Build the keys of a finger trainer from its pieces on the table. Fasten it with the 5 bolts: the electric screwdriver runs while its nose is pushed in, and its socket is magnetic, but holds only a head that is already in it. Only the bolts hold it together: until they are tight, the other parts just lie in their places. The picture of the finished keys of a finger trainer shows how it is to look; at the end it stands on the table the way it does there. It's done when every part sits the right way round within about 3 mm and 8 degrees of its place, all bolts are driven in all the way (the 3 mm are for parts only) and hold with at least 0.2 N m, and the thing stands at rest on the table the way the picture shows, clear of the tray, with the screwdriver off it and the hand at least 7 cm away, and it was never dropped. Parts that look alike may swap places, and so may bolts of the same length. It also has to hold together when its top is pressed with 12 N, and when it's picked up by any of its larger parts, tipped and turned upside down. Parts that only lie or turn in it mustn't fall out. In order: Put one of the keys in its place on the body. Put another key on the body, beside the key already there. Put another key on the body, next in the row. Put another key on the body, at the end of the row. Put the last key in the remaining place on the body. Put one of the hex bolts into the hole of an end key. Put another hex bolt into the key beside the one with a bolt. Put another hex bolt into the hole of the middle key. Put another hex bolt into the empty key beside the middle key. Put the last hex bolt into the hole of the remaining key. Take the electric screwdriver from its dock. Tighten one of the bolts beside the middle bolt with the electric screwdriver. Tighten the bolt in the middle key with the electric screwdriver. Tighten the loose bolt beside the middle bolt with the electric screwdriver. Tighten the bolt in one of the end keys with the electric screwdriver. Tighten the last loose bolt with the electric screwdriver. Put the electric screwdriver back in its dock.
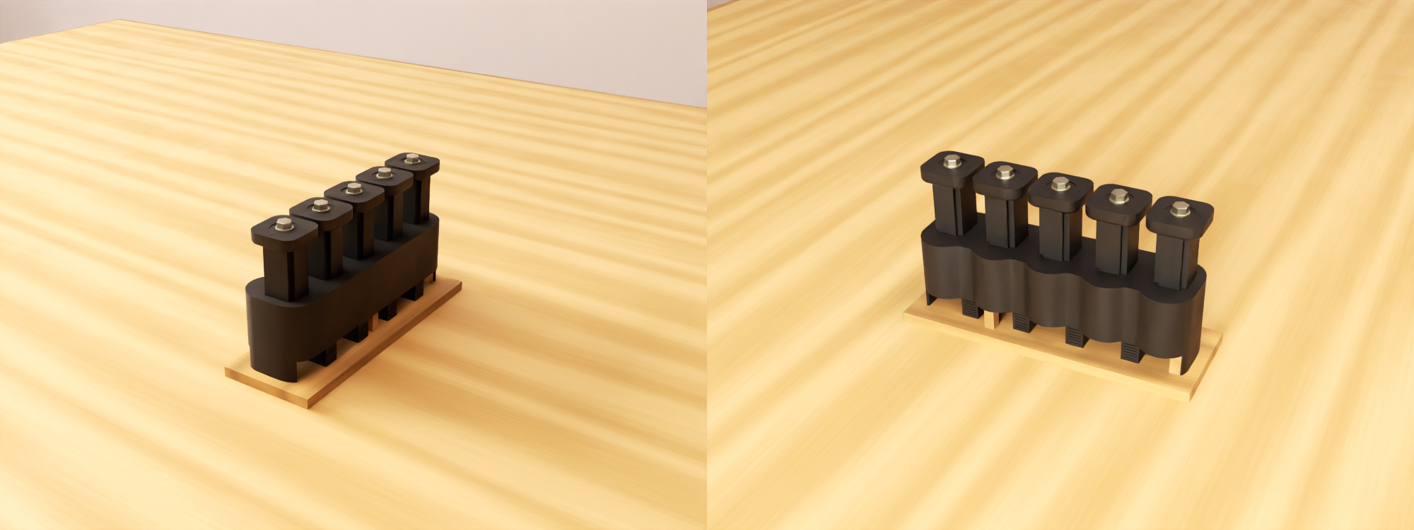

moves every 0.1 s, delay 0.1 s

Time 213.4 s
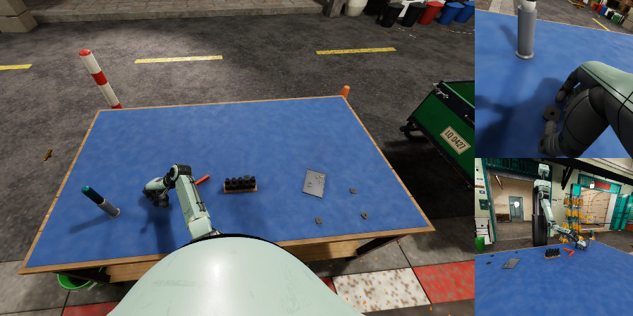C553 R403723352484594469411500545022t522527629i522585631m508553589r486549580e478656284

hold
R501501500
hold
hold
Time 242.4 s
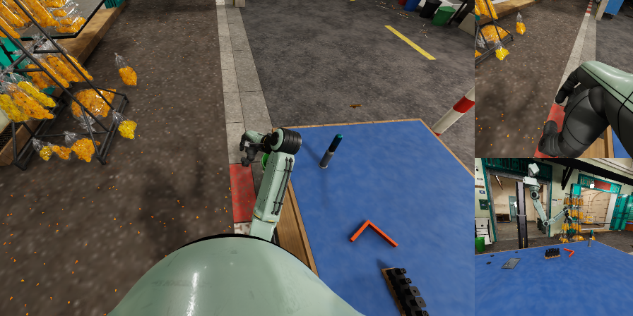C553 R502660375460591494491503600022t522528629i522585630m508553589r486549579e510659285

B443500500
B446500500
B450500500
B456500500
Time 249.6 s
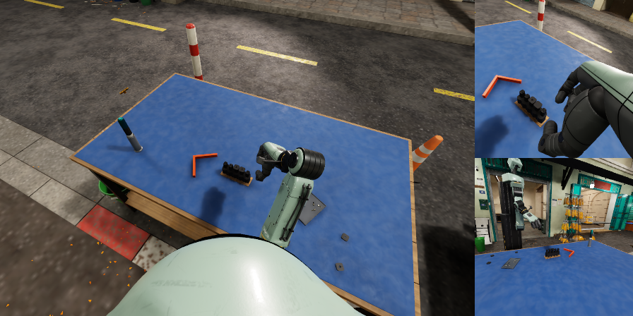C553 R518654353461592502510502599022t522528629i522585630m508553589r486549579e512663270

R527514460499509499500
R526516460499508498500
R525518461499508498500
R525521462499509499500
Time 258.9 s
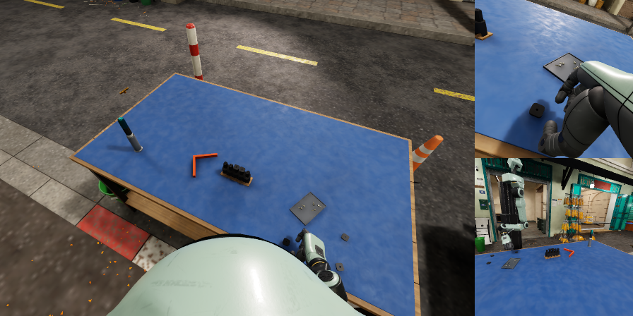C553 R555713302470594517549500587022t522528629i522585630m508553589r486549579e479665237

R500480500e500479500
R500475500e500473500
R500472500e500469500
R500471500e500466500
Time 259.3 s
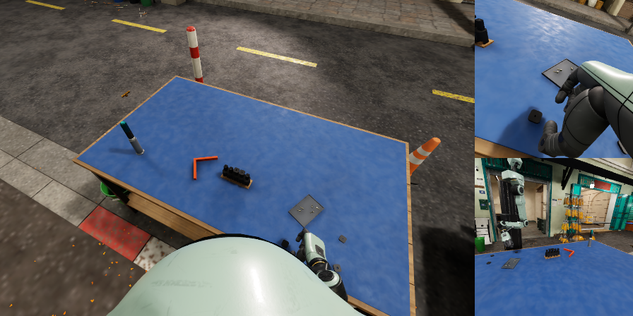C553 R555712302470594517549499587022t522528629i522585630m508553589r486549579e479664237

R500471500e500464500
R500474500e500463500
R500479500e500466500
R500486500e500471500
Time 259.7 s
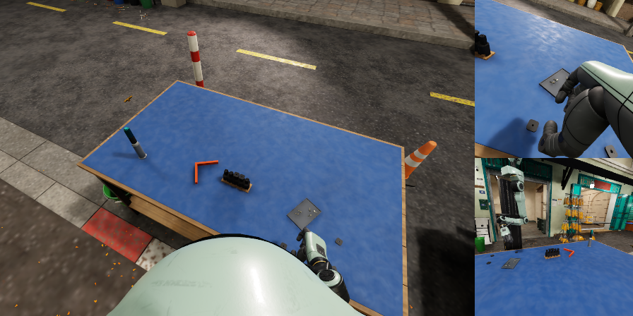C553 R555710302471594518549499587022t522528629i522585630m508553589r486549579e479665237

Re500481500
hold
R500500500
hold
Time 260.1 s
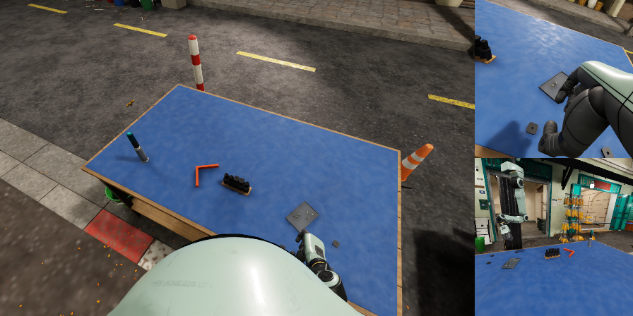C553 R555714302470594517549500587022t522528629i522585630m508553589r486549579e479665237

hold
hold
hold
R500493500499499500500
R500485501499498500500
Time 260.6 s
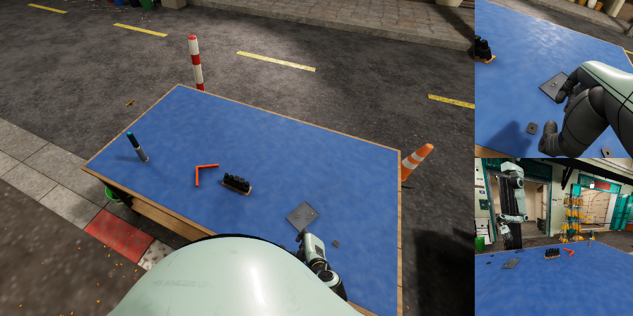C553 R555713302470594517549500587022t522528629i522585630m508553589r486549579e479665237

R501490502498491499500
R502505502495483498500
R503516504494478498500
R502522504494475499500
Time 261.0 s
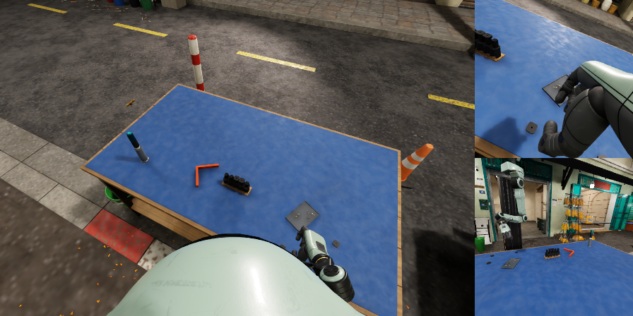C553 R555712303470595507532504595022t522528629i522585630m508553589r486549579e488667240

R501523504494474499500
R500522504495474499500
R500521504497474500500
R501520504498473501500
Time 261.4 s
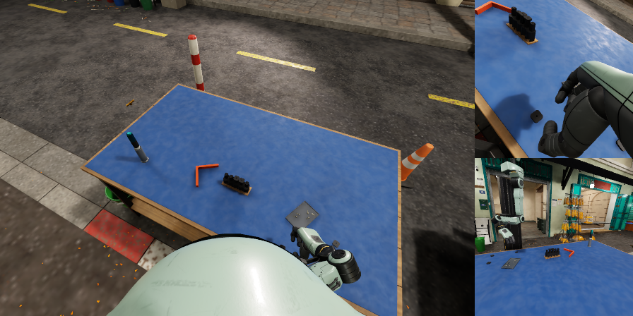C553 R555722303473596489498511599022t522528629i522585630m508553589r486549579e498667243

R501519504499473501500
R500518504499474502500
R499517505500474503500
R498515506501474503500
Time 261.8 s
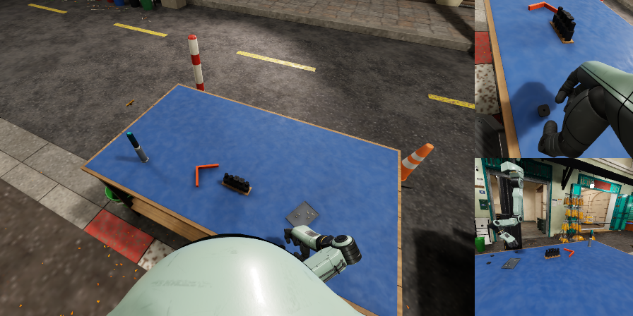C553 R555732305479594475453512587022t522528629i522585630m508553589r486549579e514665253

R498513505502475504500
R498512505503476505500
R497511504503479505500
R497510503503482505500
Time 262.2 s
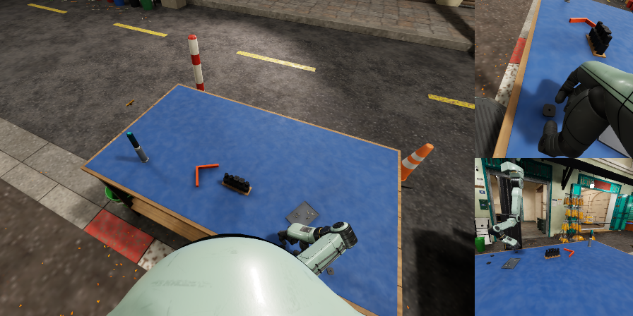C553 R555737307483594471425507566022t522528629i522585630m508553589r486549579e522663259

R497509502502487504500
R498508501501493502500
R499506500501497501500
hold
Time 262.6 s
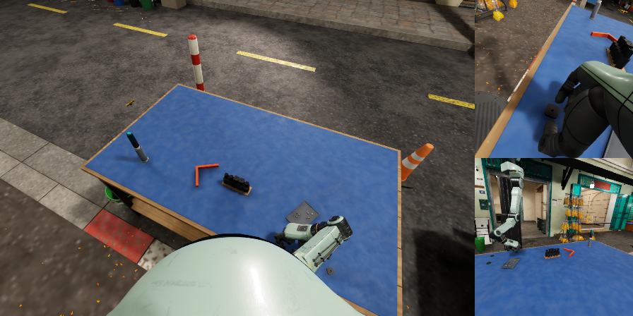C553 R553741307483594470413500549022t522528629i522585630m508553589r486549579e527660265

hold
hold
hold
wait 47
R496503503
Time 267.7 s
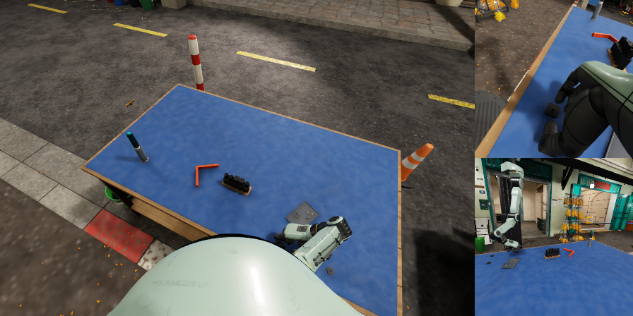C553 R553742307483594471413500549022t522528629i522585630m508553589r486549579e528660265

R492508506
R490511506
R491511505
R495508503
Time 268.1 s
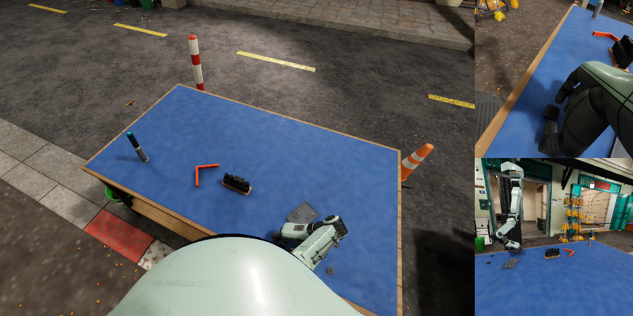C553 R550745309483594470413500549022t522528629i522585630m508553589r486549579e527660266

R498505501
hold
R500501500
R500501500
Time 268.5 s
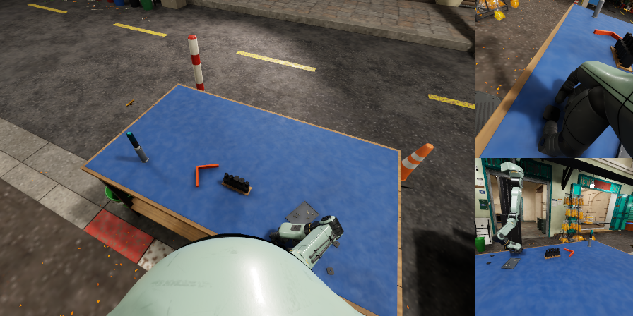C553 R549748310483594470413500549022t522528629i522585630m508553589r486549579e527660267

R500501500
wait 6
Rt500501500
Rt500504500i501496500
Rt500507500i501493500
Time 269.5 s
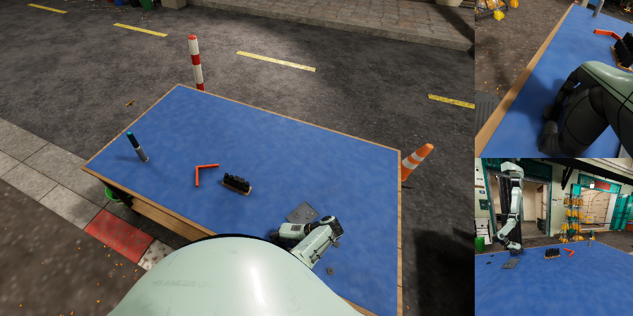C553 R549748310483594471413500549022t522528629i522585630m508553589r486549579e527660267

Rt500509500i501490500
Rt500500499i500499499
Rt500501499i500499499m500500496r500500497
Rt500501499i500499499
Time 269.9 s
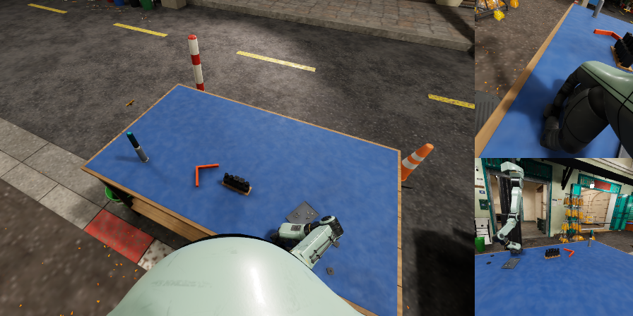C553 R549748310483594471413500549012t522534629i523578630m508553589r486549579e527660267

Rt500503499m500500496r500500496
Rt500503499i500497499m500500496r500500497
Ri500497499m500500496r500500497
Rm500500496r500500497
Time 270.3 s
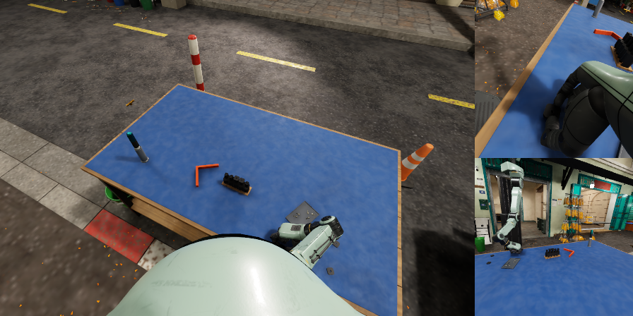C553 R549748310483594471413500549010t522536628i523577630m508553584r486549575e527660267

Rt500503499m500500496r500501497
Rm500500496r500501497
Rr500501497
Rm500501498
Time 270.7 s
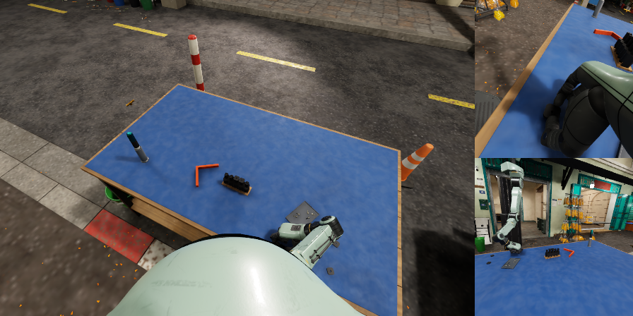C553 R549748310483594471413500549010t522536628i523577630m508553578r486550571e527660267

Rr500501498
hold
Rr500501499
hold
Ri500496499
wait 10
R500499500
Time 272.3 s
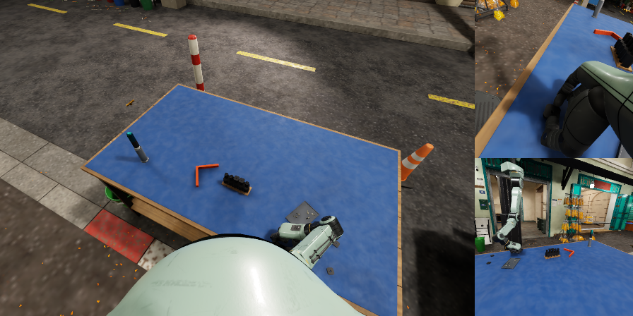C553 R549748310483594471413500549010t522536628i523577630m508554577r486551568e527660267

R500490500
R499480502500501500500
R495471508500504500500
R491465514499507500500
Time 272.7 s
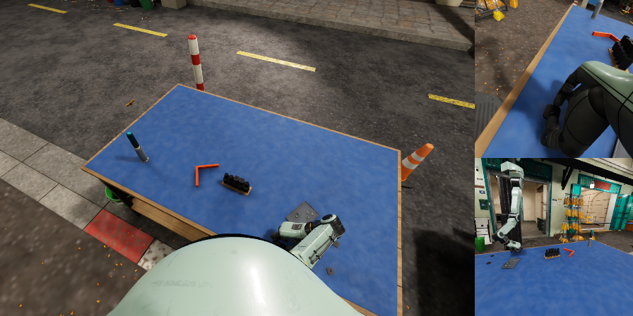C553 R549743311483594471413500549010t522536628i523577630m508554577r486551568e525661266

R487465522499512499500
R483469530499516499500
R480476532499518499500
R478481532500518499500
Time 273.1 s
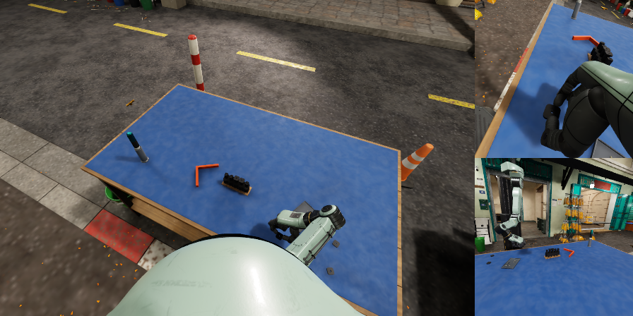C553 R543729320480594473423502564010t522536628i523577630m508554577r486551568e519663263

R478485532500518499500t501504499i501496499
R479488533500518499500
R478489532500518499500
R478490531500519499500t500504499
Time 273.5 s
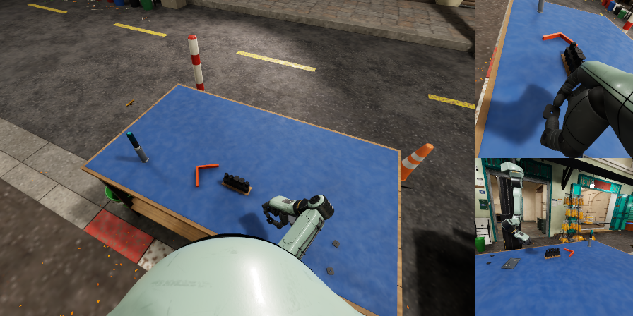C553 R534722335476594477443505582010t523536628i524576630m508554577r486551568e513664260

R478492531500519499500
R478494532501518499500
R478496532501518499500
R479496532500518498500
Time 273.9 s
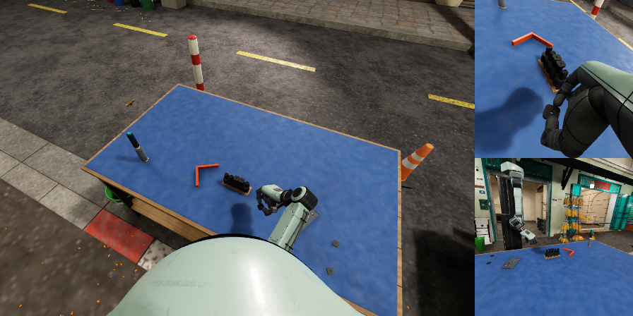C553 R524718349473595483468507594010t522536629i524576630m508554577r486551568e507665259

R479496532500518498500
R478498532501519498500
R478500532501519498500
R479500531501518499500
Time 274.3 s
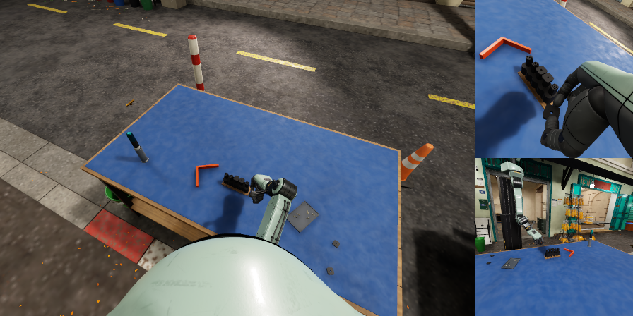C553 R515717363472595490495509599010t522536629i524576630m508554577r486551568e504666259

R479501532501518499500
R478502533500518498500
R478503532500518498500
R478505531500517498500
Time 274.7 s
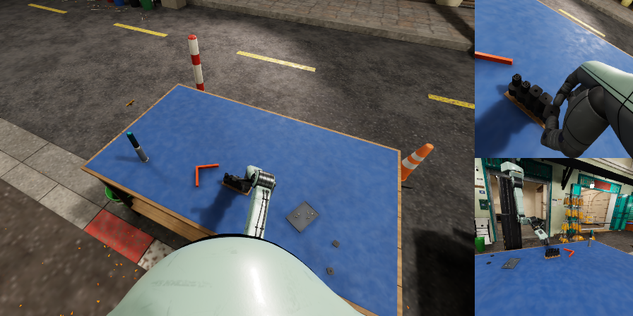C553 R506717377472596497522510597010t522536629i524576630m508554577r486551568e502665264

R482507526500515498500
R487508521501512498500
R491510514501507499500
R495510507500504500500
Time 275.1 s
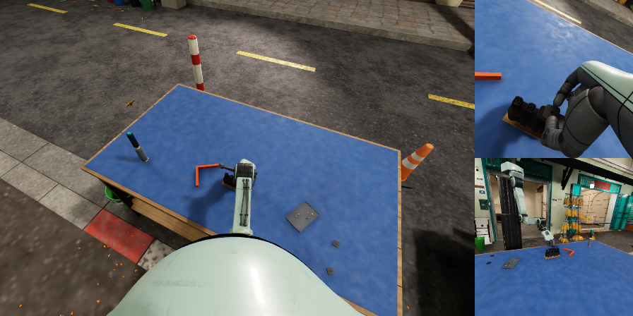C553 R498720388474597502544509589010t522536629i524576630m508554577r486551568e499663272

R498506503
hold
hold
hold
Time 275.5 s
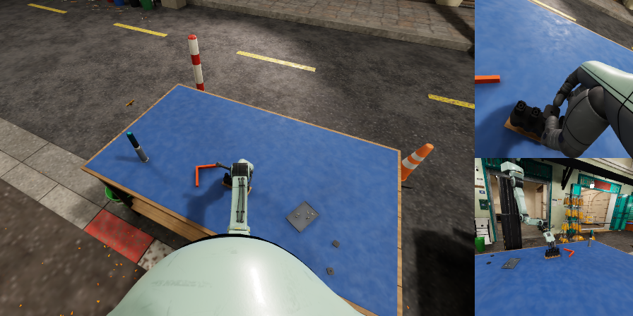C553 R497723390474597503547510588010t522536629i524576630m508554577r486551568e498662274

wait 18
Rt501504498
hold
Rt501504499
R498500501
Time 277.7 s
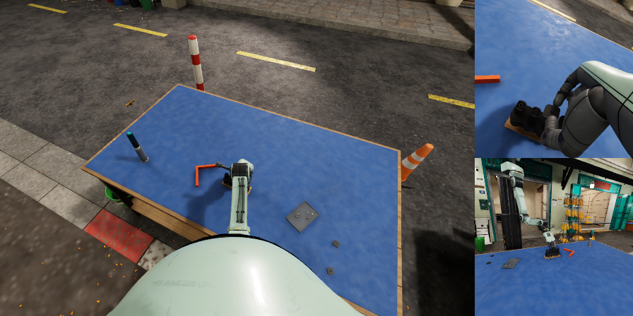C553 R497723390474597503547509588010t523536629i524576631m508554577r486551568e498662274

R494501504501501502500
R491502506502501505500
R490503506503501506500
R491504505502501505500
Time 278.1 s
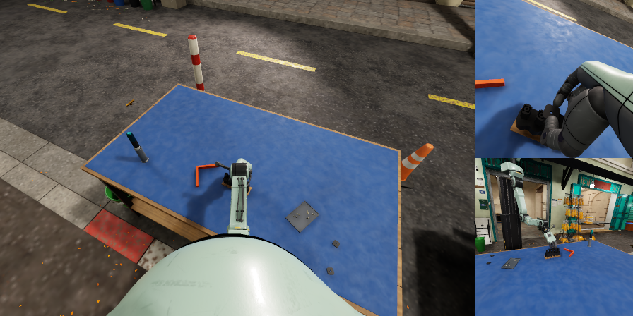C553 R493724393469595506547510587010t523536629i524576631m508554577r486551568e498662275

R492504504501501504500
R495504503
R498504500501500501500
R500504499
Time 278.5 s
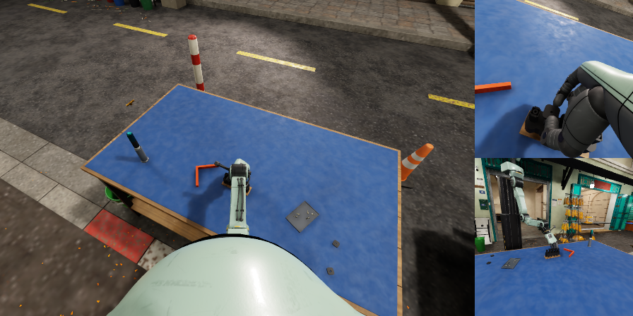C553 R490726394465594507548511587010t523536629i524576631m508554577r486551568e498662275

hold
R500501499
R500501499
R500501500
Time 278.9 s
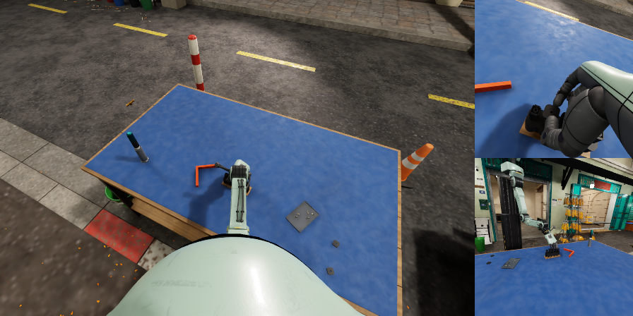C553 R490727394465593508548511587010t523536629i524576631m508554577r486551568e498662275

hold
hold
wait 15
R501501500500498500500
R501501499500497501500t500504498
